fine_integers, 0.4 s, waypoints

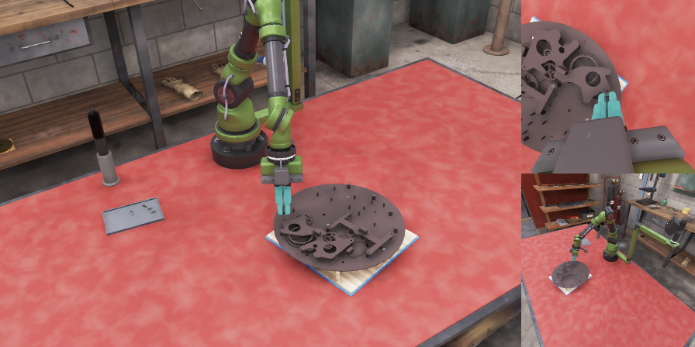R 375 -76 82, 21 -11 -97, -53 -85 -2, 6. Camera 1238 -579 917, -72 37 -59, 50 87 -6
37457,-7558,8177,29486,-8466,3698,617

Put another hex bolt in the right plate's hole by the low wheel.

37456,-7557,7377,29511,-8404,3723,18
